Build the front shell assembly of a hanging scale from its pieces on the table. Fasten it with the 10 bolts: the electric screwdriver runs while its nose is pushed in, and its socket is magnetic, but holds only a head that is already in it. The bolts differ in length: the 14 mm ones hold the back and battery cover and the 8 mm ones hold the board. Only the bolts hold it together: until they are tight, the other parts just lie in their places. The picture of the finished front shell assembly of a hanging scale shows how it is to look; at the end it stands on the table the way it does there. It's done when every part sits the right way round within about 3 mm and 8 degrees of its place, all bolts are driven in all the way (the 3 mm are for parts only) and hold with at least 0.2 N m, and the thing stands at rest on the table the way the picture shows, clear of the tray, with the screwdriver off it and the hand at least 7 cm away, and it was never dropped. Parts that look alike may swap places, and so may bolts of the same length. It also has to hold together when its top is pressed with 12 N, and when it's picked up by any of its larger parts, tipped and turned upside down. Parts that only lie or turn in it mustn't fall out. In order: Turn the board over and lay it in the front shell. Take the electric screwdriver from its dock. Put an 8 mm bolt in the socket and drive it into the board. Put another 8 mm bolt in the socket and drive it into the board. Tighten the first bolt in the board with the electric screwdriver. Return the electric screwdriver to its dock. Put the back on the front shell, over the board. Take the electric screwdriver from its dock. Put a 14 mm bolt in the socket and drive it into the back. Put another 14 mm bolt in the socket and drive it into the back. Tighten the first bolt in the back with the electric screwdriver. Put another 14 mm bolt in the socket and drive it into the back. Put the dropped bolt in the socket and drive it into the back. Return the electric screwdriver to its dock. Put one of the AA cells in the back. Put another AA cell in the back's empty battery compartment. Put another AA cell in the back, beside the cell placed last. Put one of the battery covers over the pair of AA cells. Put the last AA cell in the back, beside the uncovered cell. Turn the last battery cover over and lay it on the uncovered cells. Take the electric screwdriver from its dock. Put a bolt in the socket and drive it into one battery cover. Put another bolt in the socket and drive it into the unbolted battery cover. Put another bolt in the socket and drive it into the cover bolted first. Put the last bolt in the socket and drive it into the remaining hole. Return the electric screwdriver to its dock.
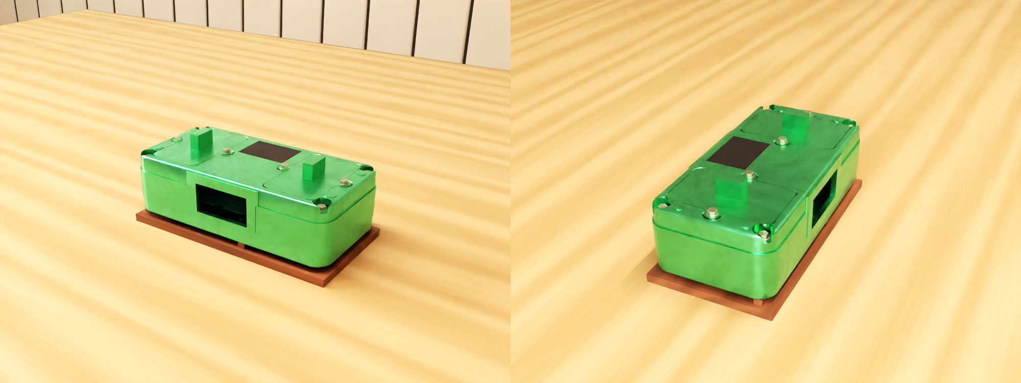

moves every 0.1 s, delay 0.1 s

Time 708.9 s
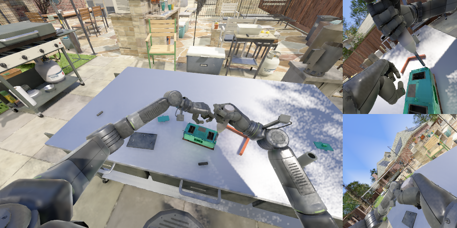C545 R536583333400493495496484599000t536564603i520535573m505533572r491528569l479527569e598619239 L542622355535594498406535498001t518465606i519441608m506457574r490460566l478461559e439596314 E514542

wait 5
R499499499
R499501499
R500503498i501509479
R500503498
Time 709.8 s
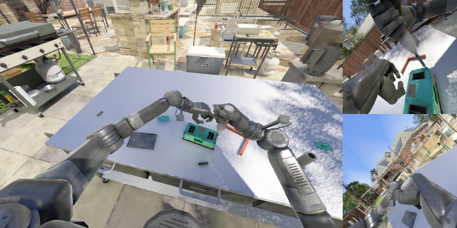C545 R536583332400493495496484599000t536564603i520535573m505533572r491528569l479527569e598619239 L542622355535594498406535498001t518465606i519441608m506457574r490460566l478461559e439596314 E514542

R500502498
R499501499r498512482
R499501499
R499501499
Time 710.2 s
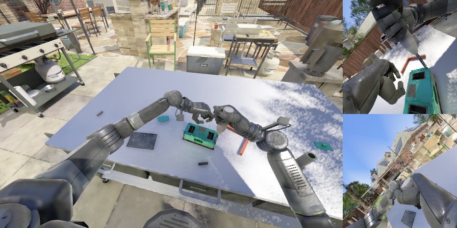C545 R536585332400493495496483599000t536564603i519535573m505533572r491528569l479527569e597619238 L542622355535594498406535498001t518465606i519441608m506457574r490460566l478461559e439596314 E514542

R500501499
R500501499
R500501499
hold
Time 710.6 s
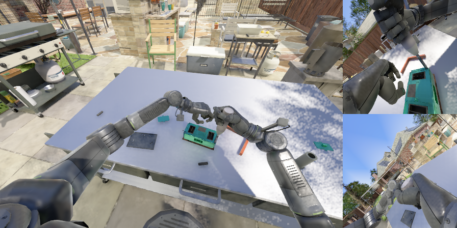C545 R536586332400493495496484599000t536564603i519535573m505533572r491528569l479527569e597620238 L542622355535594498406535498001t518465606i519441608m506457574r490460566l478461559e439596314 E514542

hold
Rm500510484
hold
Rr499512482
R499498499
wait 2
R499498500
Ri502509479
R500499500
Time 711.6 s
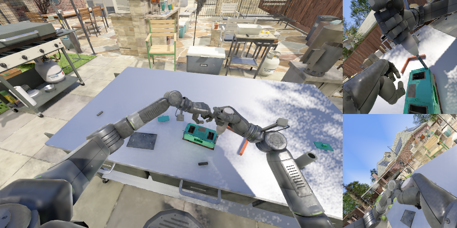C545 R536586332400493495496483599000t536564603i519535573m506533572r491528569l479527569e597620238 L542622355535594498406535498001t518465606i519441608m506457574r490460566l478461559e439596314 E514542

hold
hold
R499498498
hold
